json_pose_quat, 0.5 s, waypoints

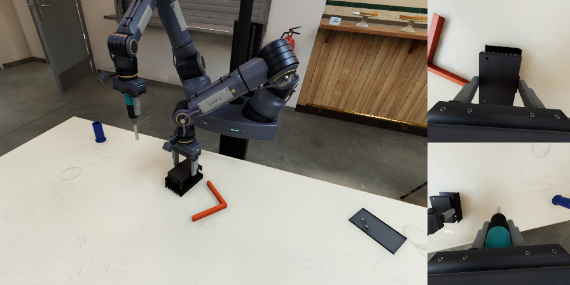R 402 -282 1011, 0 0 -100, -18 -98 0, 33. L 439 -60 843, 0 -1 -100, -29 -96 1, 76. Base. Camera 1037 223 1420, -78 -24 -57, -33 94 6
{"right": {"position": [0.402, -0.282, 1.011], "rotation": [0.001, -0.996, 0.092, -0.001], "gripper": 0.033}, "left": {"position": [0.439, -0.060, 0.843], "rotation": [0.004, 0.989, -0.148, -0.002], "gripper": 0.076}, "base": [0.000, 0.000, 0.000]}

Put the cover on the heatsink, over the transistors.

{"right": {"position": [0.403, -0.282, 1.012], "gripper": 0.000}, "left": {"position": [0.439, -0.061, 0.832], "gripper": 0.070}}
